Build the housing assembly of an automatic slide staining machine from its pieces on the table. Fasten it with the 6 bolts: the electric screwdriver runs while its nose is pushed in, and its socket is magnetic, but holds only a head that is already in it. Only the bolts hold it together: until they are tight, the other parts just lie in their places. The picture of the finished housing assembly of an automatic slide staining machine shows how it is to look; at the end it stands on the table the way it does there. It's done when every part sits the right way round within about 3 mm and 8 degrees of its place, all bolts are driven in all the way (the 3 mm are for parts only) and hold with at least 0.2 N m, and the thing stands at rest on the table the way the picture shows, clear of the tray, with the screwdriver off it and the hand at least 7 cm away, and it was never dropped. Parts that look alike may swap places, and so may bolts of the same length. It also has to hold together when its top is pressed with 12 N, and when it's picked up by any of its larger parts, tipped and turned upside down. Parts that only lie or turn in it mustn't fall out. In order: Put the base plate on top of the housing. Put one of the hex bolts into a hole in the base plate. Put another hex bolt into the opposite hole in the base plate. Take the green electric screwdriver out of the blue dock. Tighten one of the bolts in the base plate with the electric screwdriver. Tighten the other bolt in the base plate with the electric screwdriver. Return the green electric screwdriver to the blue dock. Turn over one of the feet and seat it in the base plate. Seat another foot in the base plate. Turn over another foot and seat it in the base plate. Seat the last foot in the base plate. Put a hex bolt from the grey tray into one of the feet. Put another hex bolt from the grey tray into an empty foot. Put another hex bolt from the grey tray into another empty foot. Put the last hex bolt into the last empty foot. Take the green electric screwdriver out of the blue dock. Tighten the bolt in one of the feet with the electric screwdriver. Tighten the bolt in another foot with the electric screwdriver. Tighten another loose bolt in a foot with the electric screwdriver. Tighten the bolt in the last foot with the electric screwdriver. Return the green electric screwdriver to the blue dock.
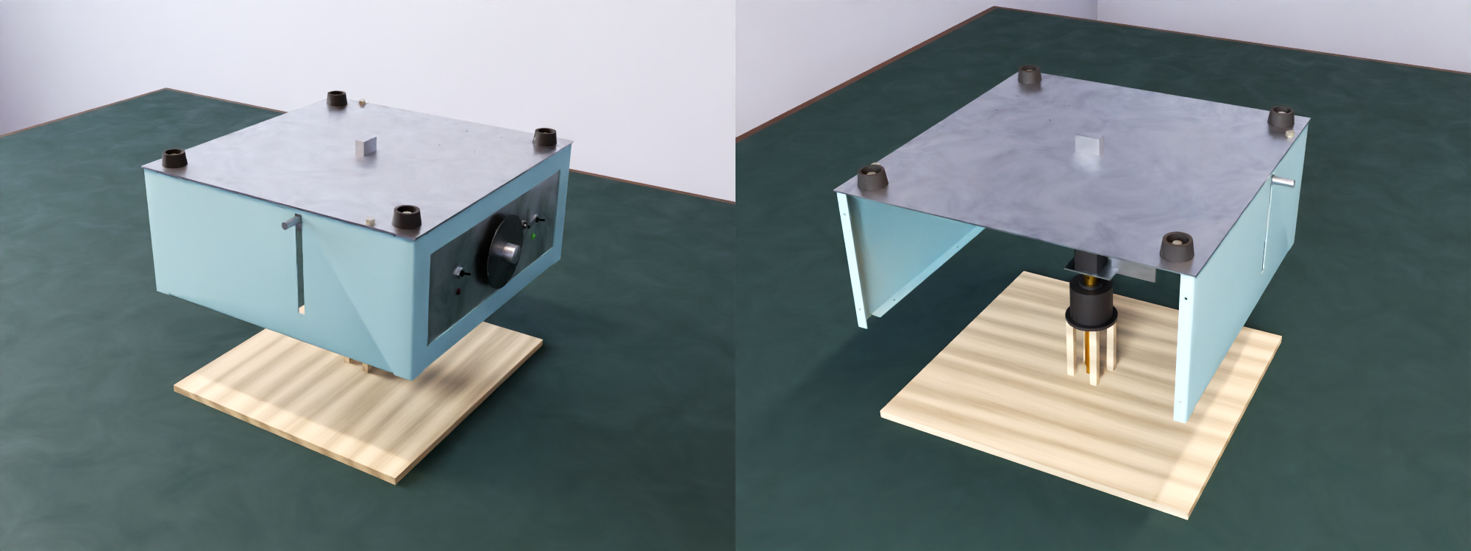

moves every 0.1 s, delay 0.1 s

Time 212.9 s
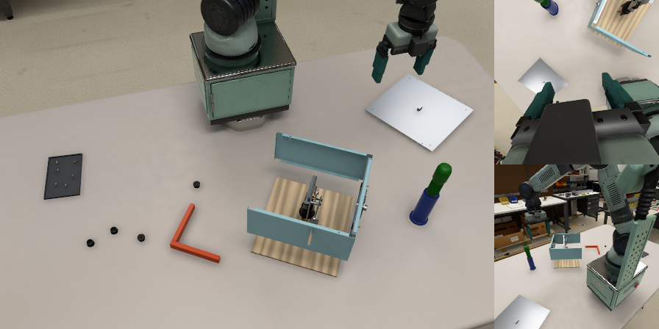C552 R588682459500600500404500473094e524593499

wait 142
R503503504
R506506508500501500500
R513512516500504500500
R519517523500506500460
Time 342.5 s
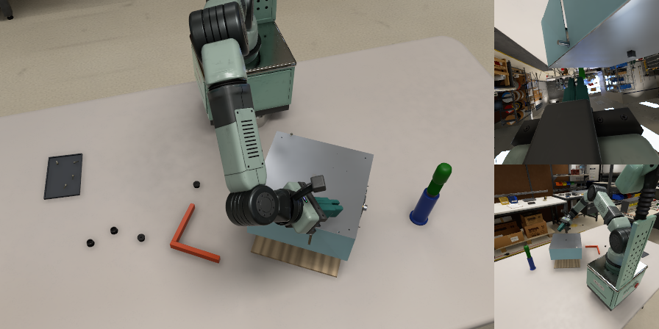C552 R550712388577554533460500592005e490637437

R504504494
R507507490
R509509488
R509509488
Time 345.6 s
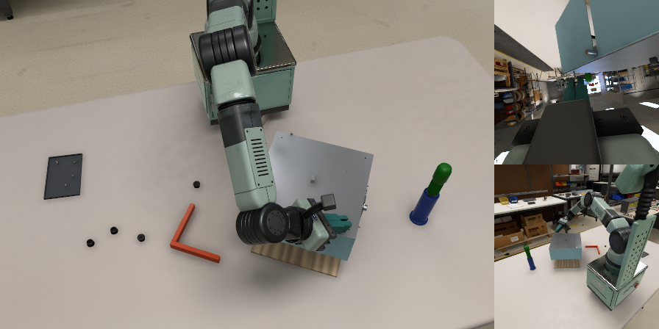C552 R555717382577554533460500592005e494647433

R501502500500500499500
R501502500501500498500
R501502500501500497500
R500502500501500496500
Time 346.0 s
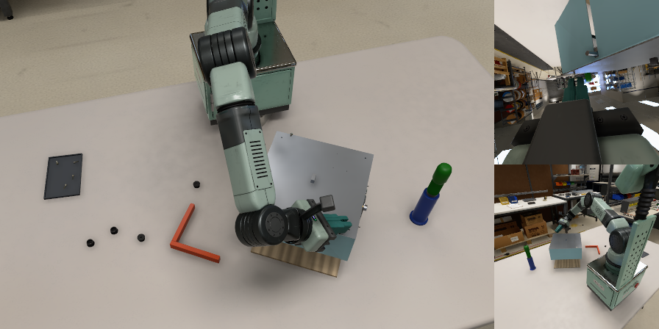C552 R555717382578552534460500592005e493648432

R500503500501500496500
R499503500501501497500
R500503500501501498500
R500503500501500499500
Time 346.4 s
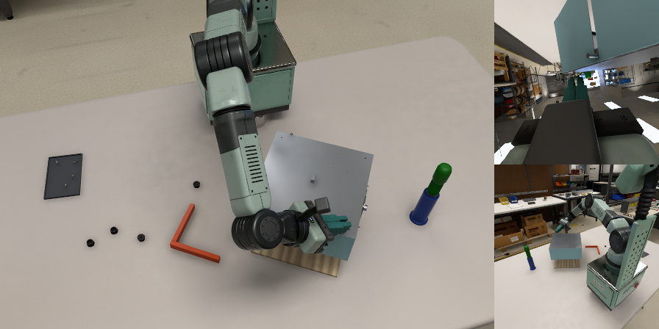C552 R555717382581548534461500592005e492650432

hold
R500503500500500500500
hold
hold
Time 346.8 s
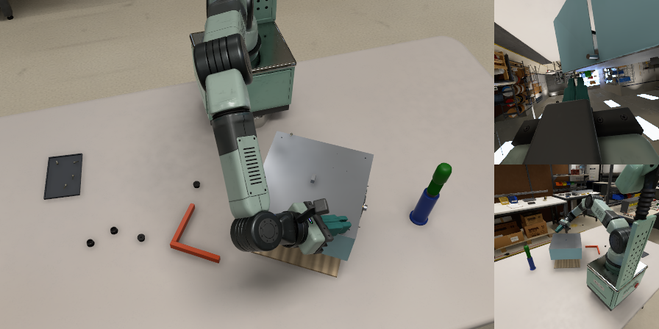C552 R555717381581546535461500592005e491651431

hold
hold
hold
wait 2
R500503501499500502500
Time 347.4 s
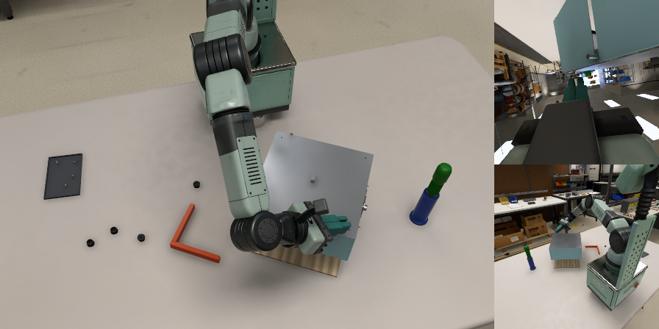C552 R555717381581546535461500592005e491651431

R501502501498500504500
R501502501498500505500
R501501500498500505500
R501500500498500504500
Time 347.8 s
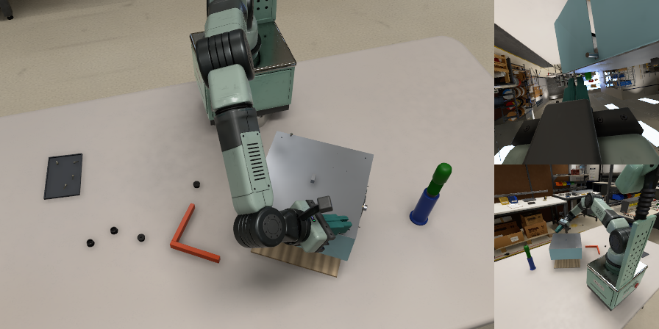C552 R555717382579551534461500592005e492649432

R501499499499500503500
hold
R500501500500500500500
R500501500500500498500
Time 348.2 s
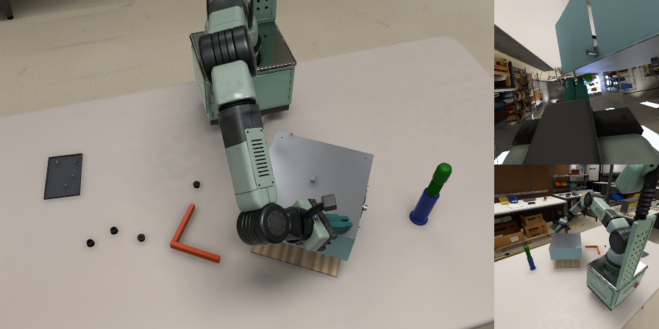C552 R555717382577554533461500592005e494647433

R500501500501500497500
R500501500501500497500
R500502500501500497500
R500502500502500496500
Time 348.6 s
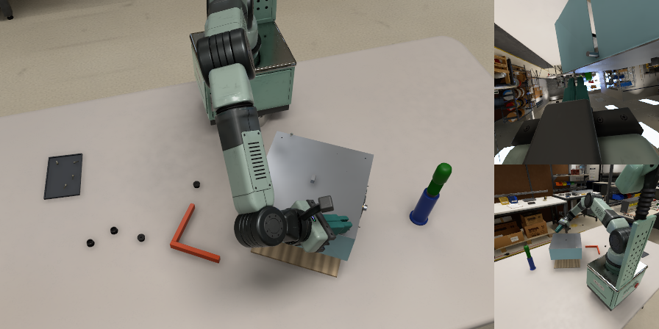C552 R555717382579551534461500592005e493648432

hold
R500503500501500498500
R500503500
R500503500500500499500
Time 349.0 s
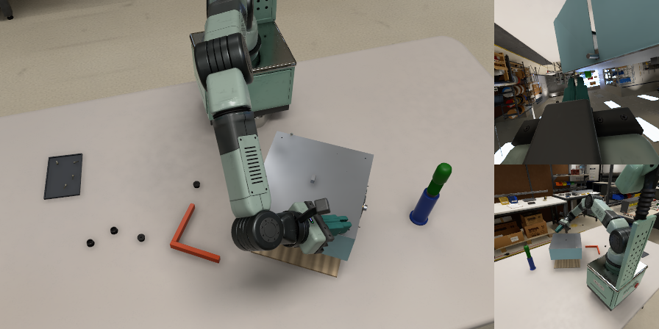C552 R555717382581547535460500592005e492650431

hold
hold
hold
hold
hold
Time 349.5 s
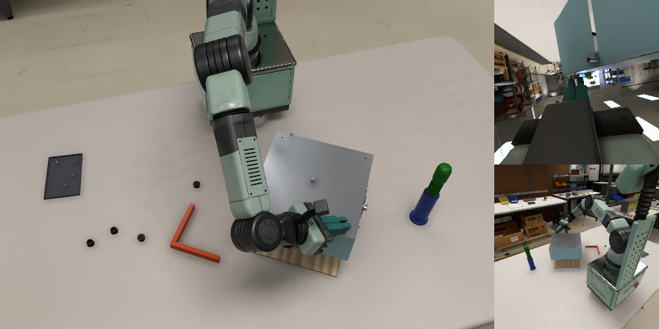C552 R555718381581547535460500592005e492651431

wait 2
R500501500
hold
R500502500
hold
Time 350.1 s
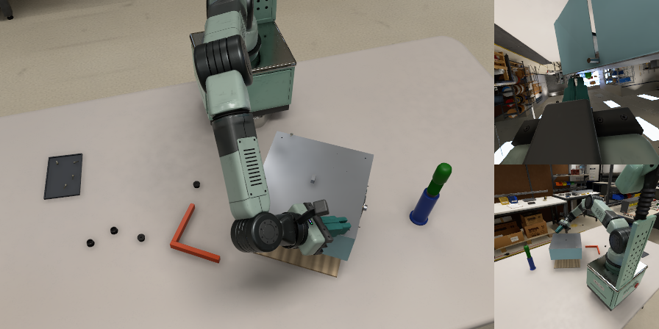C552 R555718381581547535460500592005e492651431

hold
hold
hold
hold
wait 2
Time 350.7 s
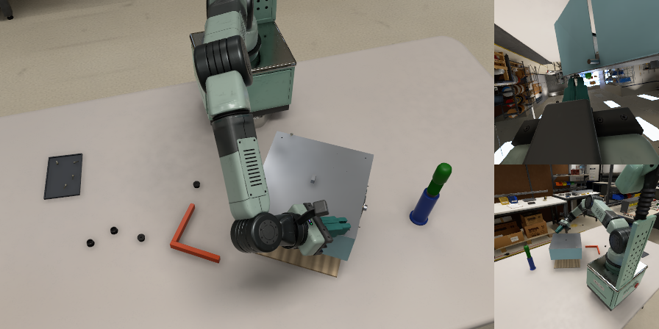C552 R555718381581547535460500592005e492651431

hold
hold
hold
hold
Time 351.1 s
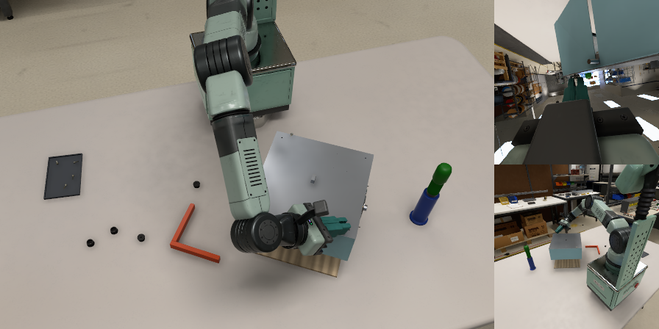C552 R555718381581547535460500592005e492651431

hold
hold
hold
hold
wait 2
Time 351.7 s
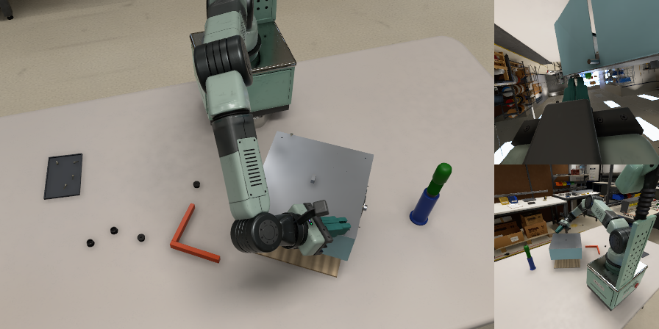C552 R555718381581547535460500592005e492651431

hold
hold
hold
hold
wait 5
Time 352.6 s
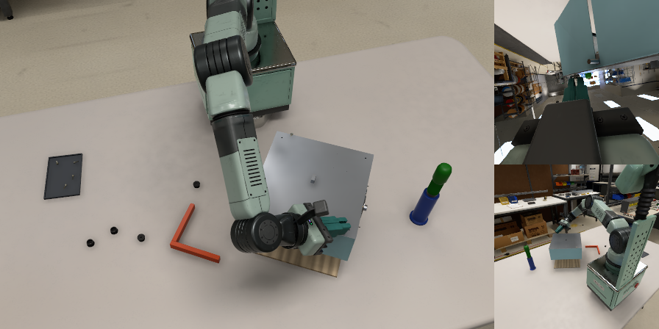C552 R555718381581547535460500592005e492651431

hold
hold
hold
hold
hold
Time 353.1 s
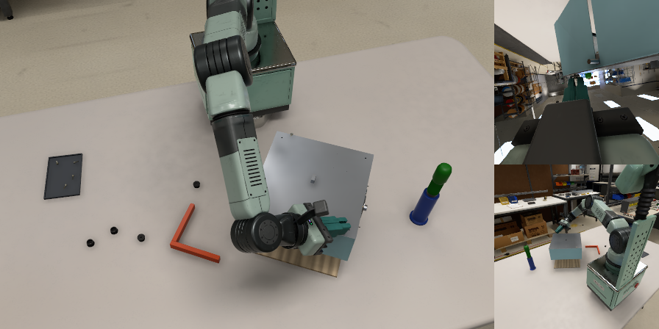C552 R555718381581547535460500592005e492651431

hold
hold
hold
hold
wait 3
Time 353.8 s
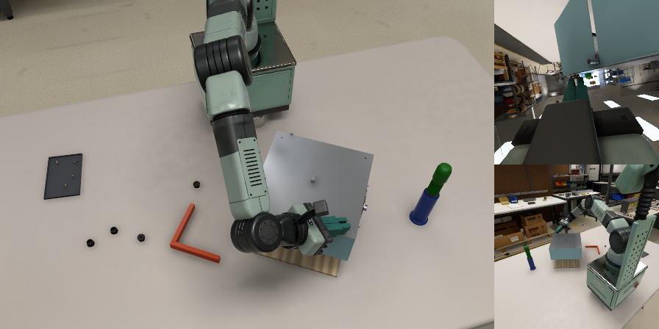C552 R555718381581547535460500592005e492651431

hold
hold
hold
hold
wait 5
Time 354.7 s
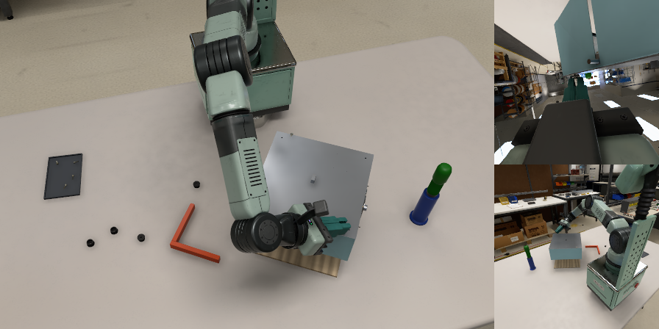C552 R555718381581547535460500592005e492651431

hold
hold
hold
hold
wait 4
